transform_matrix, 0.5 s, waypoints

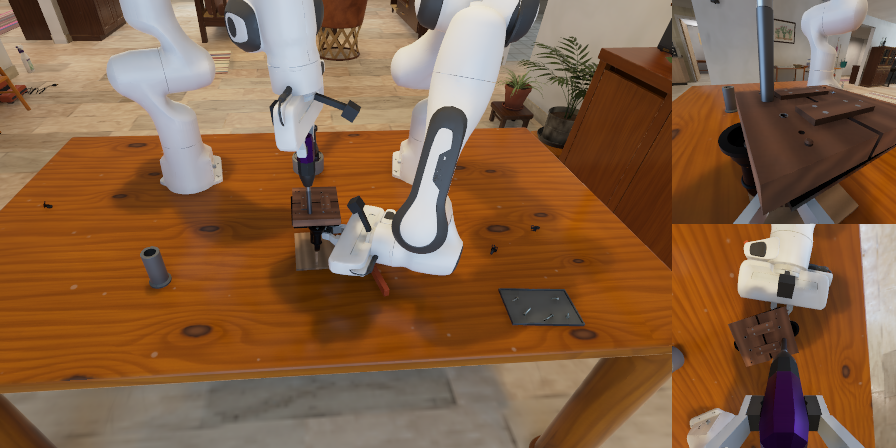R 434 -3 313, 3 9 -100, 96 -27 0, 32. L 437 43 93, -41 -91 -6, -91 41 3, 2. Camera 1118 3 669, -78 6 -63, 7 100 1
right matrix: 0.266 0.964 0.025 0.434 0.959 -0.267 0.090 -0.003 0.094 0.000 -0.996 0.313; gripper: 0.032
left matrix: 0.007 -0.911 -0.413 0.437 -0.066 0.412 -0.909 0.043 0.998 0.034 -0.057 0.093; gripper: 0.002

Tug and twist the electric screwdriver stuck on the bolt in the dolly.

right matrix: 0.263 0.965 0.003 0.433 0.961 -0.262 0.086 -0.004 0.084 -0.020 -0.996 0.310; gripper: 0.024
left matrix: 0.001 -0.909 -0.417 0.438 -0.087 0.416 -0.905 0.072 0.996 0.037 -0.079 0.094; gripper: 0.000
